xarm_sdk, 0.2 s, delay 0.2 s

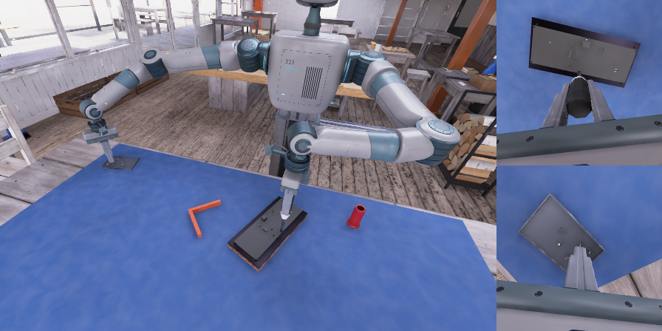R 421 -822 29, 0 0 -100, 78 -62 -1, 0. L 577 49 163, 0 -1 -100, -100 6 0, 32. Base. Camera 1121 57 726, -77 -20 -61, -29 96 4
right.set_servo_cartesian([421.4, -821.5, 29.0, -179.7, 0.0, 51.4])
right.set_gripper_position(0)
left.set_servo_cartesian([576.8, 49.1, 163.0, 180.0, -0.3, -93.5])
left.set_gripper_position(213)
base.move(0.0, 0.0, 0.0)

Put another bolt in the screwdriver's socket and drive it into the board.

right.set_servo_cartesian([426.4, -817.6, 28.2, -179.7, 0.0, 51.4])
right.set_gripper_position(1)
left.set_servo_cartesian([576.8, 49.2, 160.0, 180.3, 0.1, -93.4])
left.set_gripper_position(147)
base.move(0.1, 0.0, 0.0)
